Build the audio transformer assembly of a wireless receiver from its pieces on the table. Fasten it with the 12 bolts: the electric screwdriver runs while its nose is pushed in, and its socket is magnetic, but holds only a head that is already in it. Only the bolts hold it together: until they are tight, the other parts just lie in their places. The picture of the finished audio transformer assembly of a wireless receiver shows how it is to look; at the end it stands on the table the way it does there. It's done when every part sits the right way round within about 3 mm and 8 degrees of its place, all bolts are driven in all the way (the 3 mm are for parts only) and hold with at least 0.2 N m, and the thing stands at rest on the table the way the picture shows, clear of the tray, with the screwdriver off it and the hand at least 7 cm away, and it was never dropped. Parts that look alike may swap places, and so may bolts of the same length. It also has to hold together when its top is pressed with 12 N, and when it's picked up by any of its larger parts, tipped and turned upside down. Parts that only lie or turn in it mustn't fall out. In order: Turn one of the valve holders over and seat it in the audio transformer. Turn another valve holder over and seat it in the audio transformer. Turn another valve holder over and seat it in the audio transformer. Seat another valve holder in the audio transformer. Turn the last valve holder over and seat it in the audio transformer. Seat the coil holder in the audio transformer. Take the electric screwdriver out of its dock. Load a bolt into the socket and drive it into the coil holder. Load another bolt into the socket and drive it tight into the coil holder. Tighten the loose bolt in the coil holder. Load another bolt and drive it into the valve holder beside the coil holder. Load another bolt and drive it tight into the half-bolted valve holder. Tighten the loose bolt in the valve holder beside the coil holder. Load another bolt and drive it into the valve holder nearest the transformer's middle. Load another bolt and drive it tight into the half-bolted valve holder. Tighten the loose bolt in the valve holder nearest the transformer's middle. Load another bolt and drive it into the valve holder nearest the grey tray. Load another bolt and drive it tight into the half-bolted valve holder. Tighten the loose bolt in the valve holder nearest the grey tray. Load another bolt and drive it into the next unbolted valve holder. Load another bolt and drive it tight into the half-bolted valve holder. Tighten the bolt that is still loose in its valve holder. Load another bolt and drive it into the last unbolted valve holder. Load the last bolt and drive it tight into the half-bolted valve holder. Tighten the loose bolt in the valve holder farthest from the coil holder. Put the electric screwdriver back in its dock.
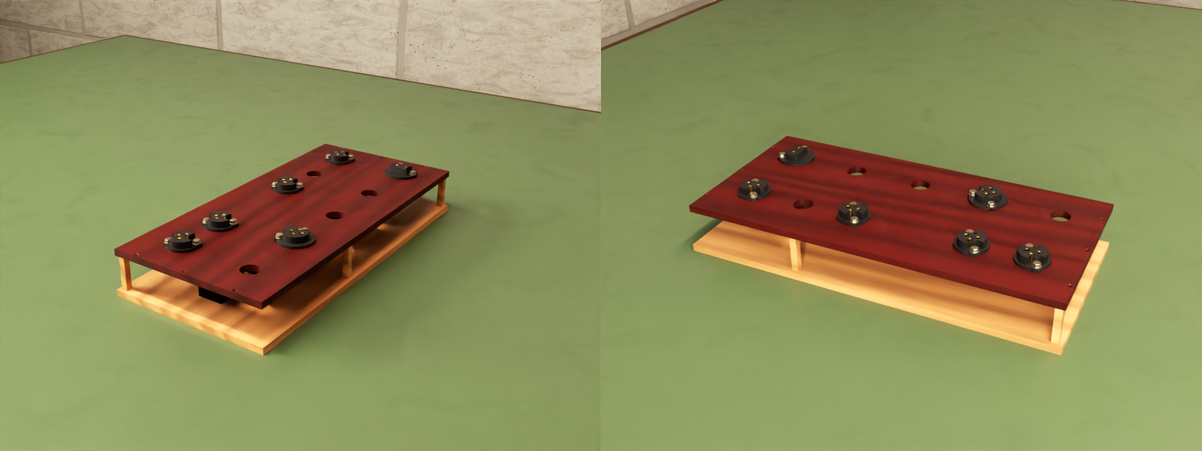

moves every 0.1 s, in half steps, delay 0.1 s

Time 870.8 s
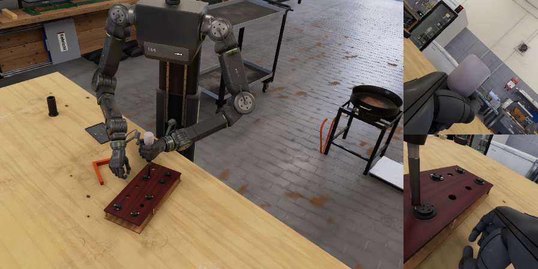C535 R444752532536593492477501403002t515529590i515550592m506537563r492533556l482532550e405700628 L453708525400494497496511599000t529447586i517470559m505471559r493475555l482475553e555691585

L501500502
hold
Lr499490489l500491485
hold
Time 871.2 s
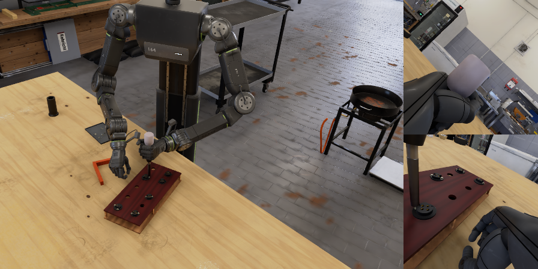C535 R444752532536593492477501403002t515529590i515550592m506537563r492533556l482532550e405700628 L453708525400494497496511599000t529447586i517470559m505471559r492475555l482475553e555691585

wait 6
Ll500492485
hold
hold
hold
hold
hold
Li500491488
hold
hold
Li501491488r500490489
hold
Lt499497499
hold
Ll499492485
Lt499497498
Lr499490489
Lt499496497
Li502491488
L499498503
L497498504t499497498r498491488l500492485
Lt499499499
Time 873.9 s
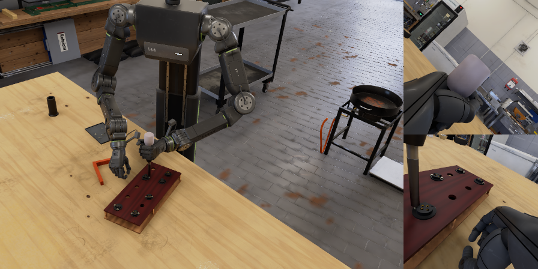C535 R444752532536593492477501403002t515529590i515550592m506537563r492533556l482532550e405700628 L453708525400494497496511599000t529446586i517470559m505471559r493474556l482475553e555691585

L497500504
L497504504t499499500
L497506504
L496506502
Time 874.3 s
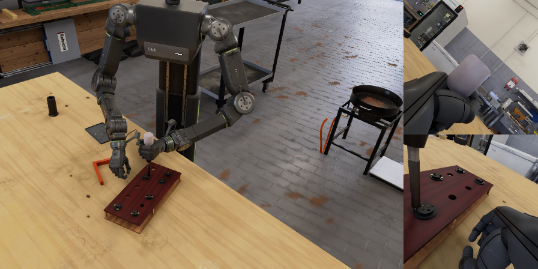C535 R444752532536593492477501403002t515529590i515550592m506537563r492533556l482532550e405700628 L453708525400494497496511599000t529447586i517470559m505471559r492475555l482475553e555691585

L496506502i501491488l500491485
L496508502r499490489
L496506502
hold
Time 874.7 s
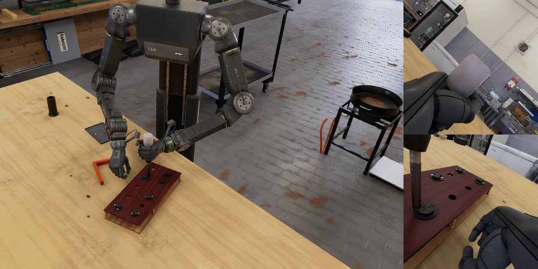C535 R444752532536593492477501403002t515529590i515550592m506537563r492533556l482532550e405700627 L452709525400494497496512599000t530447587i517470559m505471559r492475555l482475553e554691585

L499504503
L500504504
hold
hold
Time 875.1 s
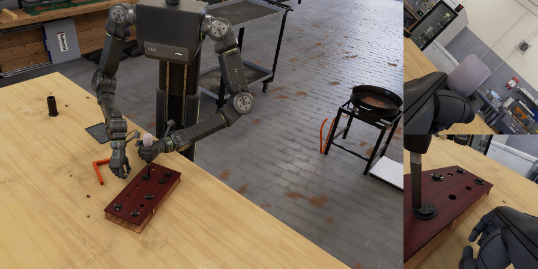C535 R444752532536593492477501403002t515529590i515550592m506537563r492533556l482532550e405700627 L452710525400495497496511599000t530447587i517470559m505471559r492475555l482475553e554691585

L499502503
L499502503499500503500
hold
L499504503
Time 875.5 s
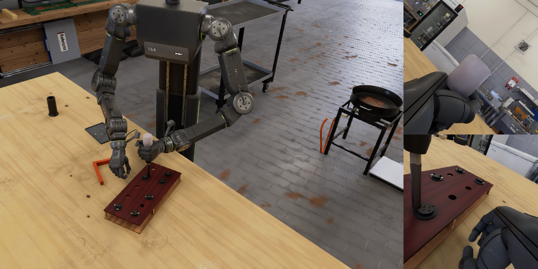C535 R444752532536593492477501403002t515529590i515550592m506537563r492533556l482532550e405700627 L452710525400495497496512599000t530447587i517470559m505471559r492475555l482475553e554691585

hold
hold
hold
Lr499490489
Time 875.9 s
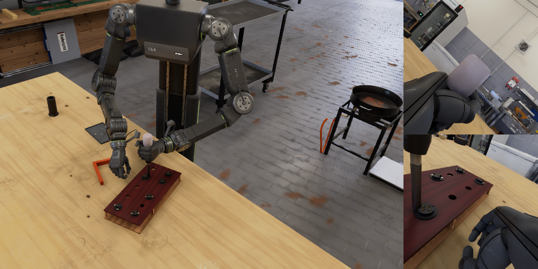C535 R444752532536593492477501403002t515529590i515550592m506537563r492533556l482532550e405700627 L452710525400495496496512599000t530447587i517470559m505471559r492475555l482475553e554691585

hold
hold
Li500491488
hold
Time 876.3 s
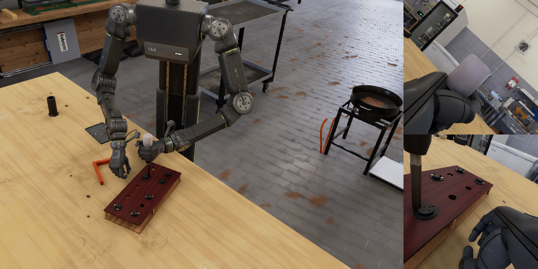C535 R444752532536593492477501403002t515529590i515550592m506537563r492533556l482532550e405700627 L452710525400495496496512599000t530447587i517470559m505471559r493475556l482475553e554691585

hold
hold
Lt499498498i501491488
Lt499497498
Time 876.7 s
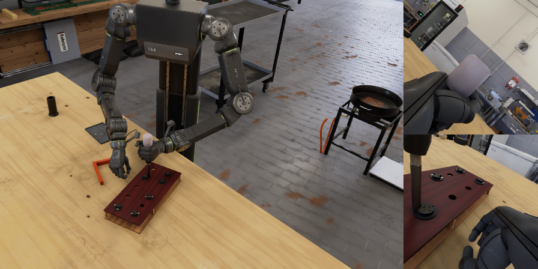C535 R444752532536593492477501403002t515529590i515550592m506537563r492533556l482532550e405700627 L452710525400495496496512599000t529447587i516470559m505471559r493475556l482475553e554691585

hold
hold
Lt500498499
hold
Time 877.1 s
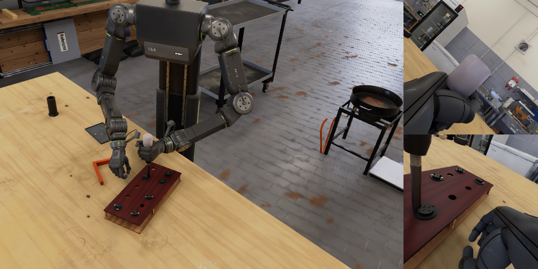C535 R444752532536593492477501403002t515529590i515550592m506537563r492533556l482532550e405700627 L452710525400495496496512599000t529446586i516470559m505471559r493475556l482475553e554691585

L501498502
L503496501l499492485
L503494501t499498499
L503492501r499491488
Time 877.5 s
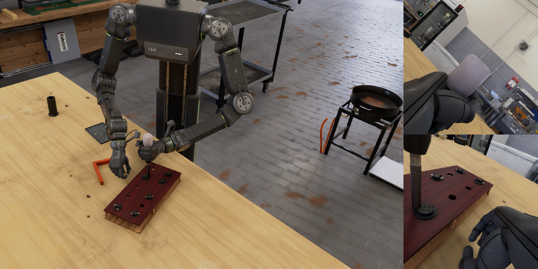C535 R444752532536593492477501403002t515529590i515550592m506537563r492533556l482532550e405700627 L452710525400495497496512599000t530446586i516470559m505471559r493475556l482475553e554691585

L503490501i502491488
L501488502t498497499m499492489
L499488503
L499490503t499498499
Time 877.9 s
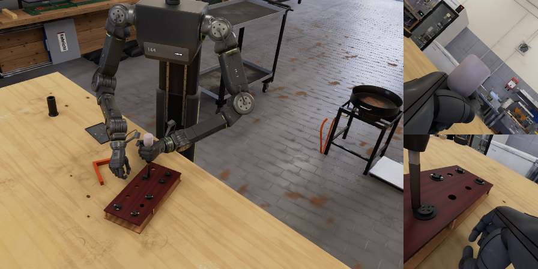C535 R444752532536593492477501403002t515529590i515550592m506537563r492533556l482532550e404700628 L452709525400494496496511599000t530447586i517470559m505471559r493475555l482475553e554691585

Ll500491485
hold
hold
Lt499498499m500492490
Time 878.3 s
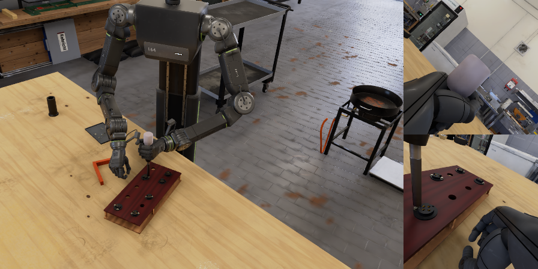C535 R444752532536593492477501403002t515529590i515550592m506537563r492533556l482532550e404700628 L452708525400493497496512599000t530447586i517470559m504471558r493475555l482475553e554691585

hold
Li501491488r499490489
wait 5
L499492503
L497484504
L498478505m500491490
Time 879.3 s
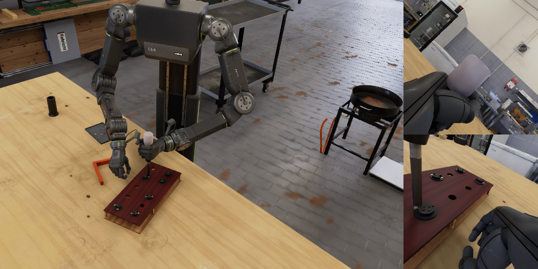C535 R444752532536593492477501403002t515529590i515550592m506537563r492533556l482532550e405700628 L452707525400493497496512599000t530447586i517470559m504471558r493475555l482475553e555691585

L498476505
L500480504
hold
hold
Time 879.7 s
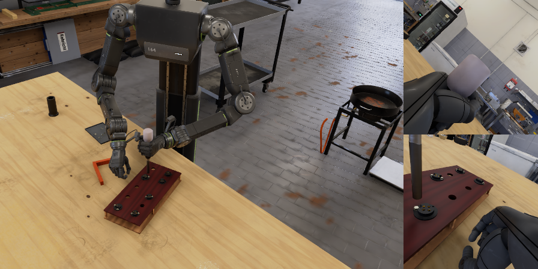C535 R444752532536593492477501403002t515529590i515550592m506537563r492533556l482532550e405700628 L452704525400494497496512599000t530447586i517470559m505471559r493475555l482475553e555691586

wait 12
Lm500491491
hold
hold
hold
hold
Li500491488m500492490
hold
hold
hold
hold
Lt499497498i501491488
hold
hold
Lt499497498
Lm499492490
Lt499496498i502491488
hold
Lt499497498
R498498505 L502498504500500500500t499498499
R494496514500504500500 L508498507504496503500t499499499
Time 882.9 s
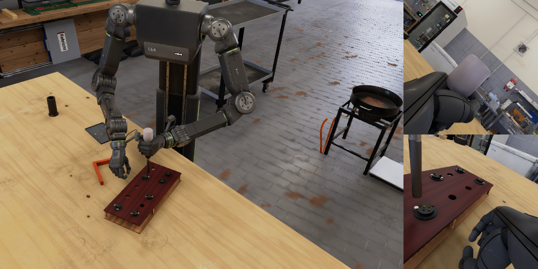C535 R444752532536593492477501403002t515529590i515550592m506537563r492533556l482532550e405700628 L452704525400493497496512599000t529446586i517470559m504471559r493475555l482475553e555691586

R488494529500510500500 L517498511508490507500
R483490549500516500500 L531496520515484512500m500492490
R477486566500522500500e494510568 L541494526520478517500
R473482575500526500500 L550492528524476521500l500492484
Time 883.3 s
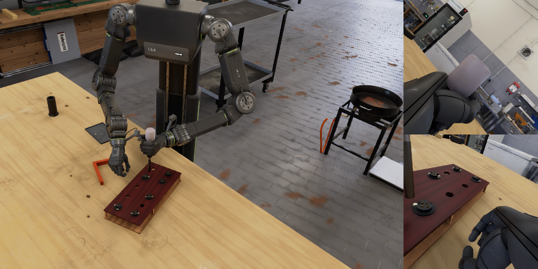C535 R442751536536593490472501404002t515529590i515550592m506537563r492533556l482532550e404701632 L455704526401490492491507599000t529447586i517470559m504471559r493475555l482475553e556693591

R469482579500530500500 L554490526525472523500
R470482581500530500500 L556490525525472523500
R469484584500530500500 L557490527526470525500
R470484585500530500500 L558490529526470525500
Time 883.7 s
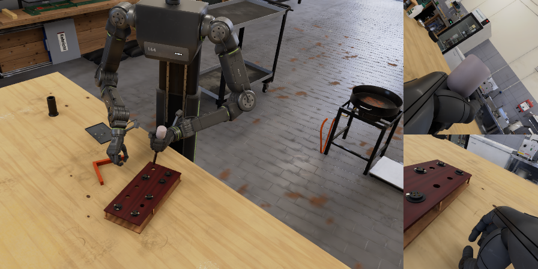C535 R437748548534593485457501410002t515529590i515550592m506537563r492533556l482532550e404702647 L464702530405480475476491597000t529447586i517470559m504471559r493475555l482475553e559697605

R469484584501530502500 L558490531526470525500i501491489
R469480579499532503500 L558490531526472525500
R467480575501532502500e516486579 L557490532526472525500
R468484577500530500500 L555494528526470525500
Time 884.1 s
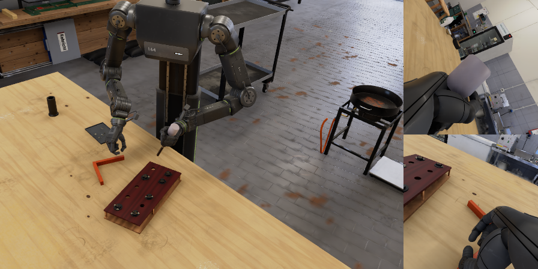C535 R432745562531593479442501418002t515529590i515550592m506537563r492533556l482532550e407701662 L474700534414473456463472589000t529447586i517470559m504471559r493475555l482475553e561698617

R469490579500530500500 L555504528526470525500
R470498581500530500500 L553520529526470525500
R470504583500532500500 L553536529526470525500m500492490
R470510581501532502500 L553552529528470524500
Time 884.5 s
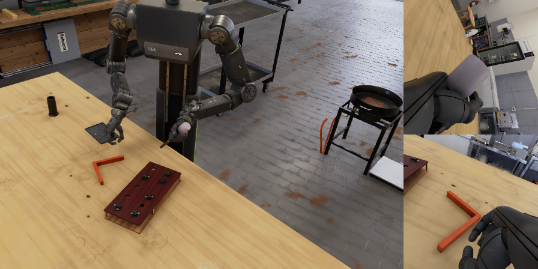C535 R426743574527593474429501430002t515529590i515550592m506537563r492533556l482532550e410698675 L484701538427470439455454576000t529447586i517470559m504471559r493475555l482475553e562697627

R468516582499530503500e532466571 L552560527528472524500
R468520582501530502500 L552566527528472524500
R466520583501530502500 L552570527526470525500
R465520581500530500500 L552568527528470524500
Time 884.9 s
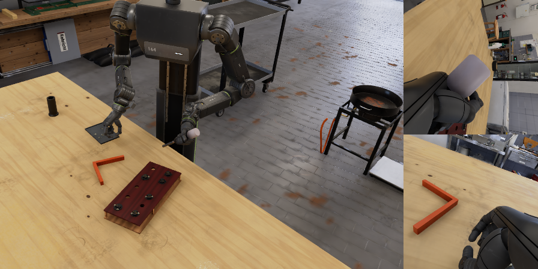C535 R421745588521593469417500444002t515529590i515550592m506537563r492533556l482532550e415692688 L494710542443471423452436560000t529447586i517470559m505471559r493475555l482475553e561697636

R463520582500530500500 L554566526528470524500
R462520580500532500500e535458550 L552564527528470524500
R462518580501530502500 L549560526528472524500i500491488
R465516576501530502500e518462540 L549558525527472522500
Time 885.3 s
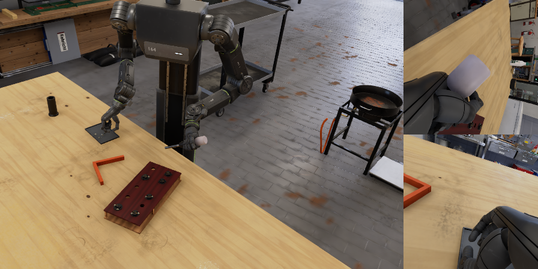C535 R415748601516593466409501459002t515529590i515550592m506537563r492533556l482532550e421685698 L503722547461477411453422541000t529447586i517470559m505471559r493475555l482475553e559696643

R471514567501526502500e503468532 L544554520524474521500l500492485
R477510552501522502500 L535542516520480517500
R485506537500514500500 L523528510514486511500
R492504520500508500500 Lt499497499
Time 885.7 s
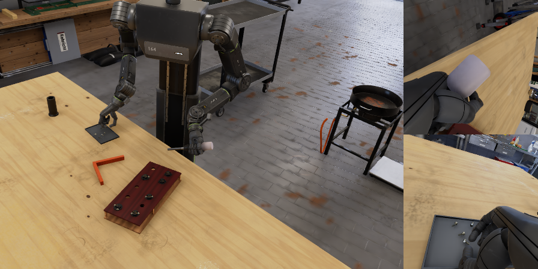C535 R409751613510593464403500474002t515529590i515550592m506537563r492533556l482532550e423680704 L511731550477485404459412523000t529447586i516470559m505471559r493475555l482475553e558695647

L505506502i501491488
L502502499503498501500
hold
Lt499497498
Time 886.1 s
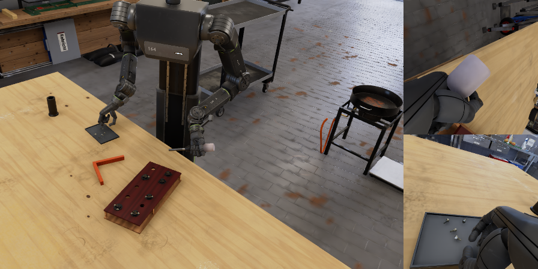C535 R408751616509593464403500477002t515529590i515550592m506537563r492533556l482532550e424678705 L513734551480488403460410519000t529446586i516470559m505471559r493475555l482475553e558695648

Lt499496498
Li502491488
hold
Lt499497498
Lt499498499
Lt499499499
hold
hold
hold
Lr498491488
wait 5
Lr499490489
Li501491489
hold
R498502496
R494508488500498500500
R489512479500496500500
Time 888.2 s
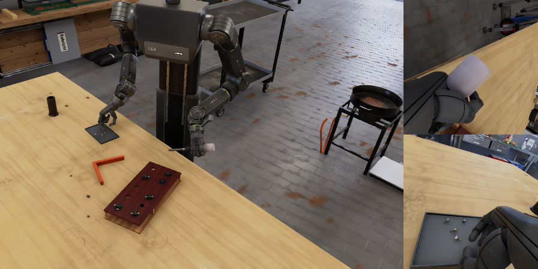C535 R408751615509593464403500477002t515529590i515550592m506537563r492533556l482532550e424678705 L513734551481488403460410519000t530447586i517470559m505471559r492475555l482475553e557695648

R484518468500494500500
R484518468e474526475
R487518475500496500500
R493514486
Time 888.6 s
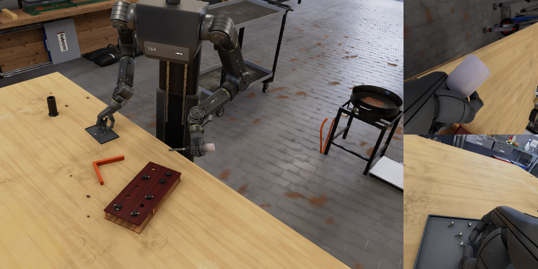C535 R406754611510593464403500475002t515529590i515550592m506537563r492533556l482532550e421682701 L513734551480488403460410519000t530447586i517470559m505471559r492475555l482475553e557695648

R499514494
R502512499t500504500i500495500
R502510499
Rt500504500 Lr499490489
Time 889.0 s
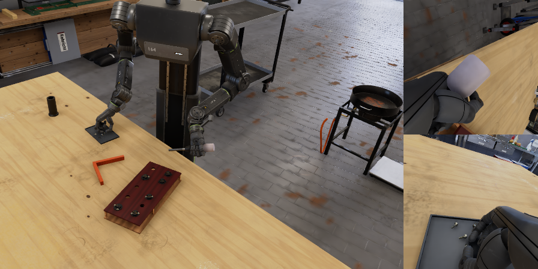C535 R405757609510593464403500474001t515530590i515550592m506537563r492533556l482532550e420684700 L513734551480488403460410519000t530447586i517470559m505471559r492475555l482475553e558695648

Rt500503500i501495500
Rt500499499i500499499
R500500500t500500499i500498499m500500498r500500499l501501499
R503502501t500501499i500498499r500500498l501501498
